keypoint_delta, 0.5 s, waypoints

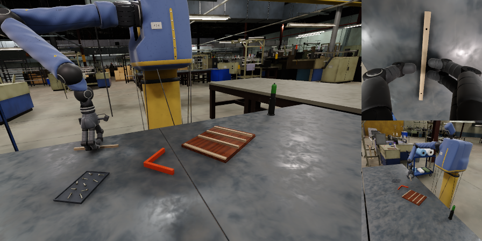R -437 366 764, 1 100 0, 6 0 -100, 24, tips 0 -24 159, 15 23 160, -15 23 160. Base. Camera 374, -2 31 95, 100 6 0

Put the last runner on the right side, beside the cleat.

R499507496501501493500501507t500506500i500495500m500496500
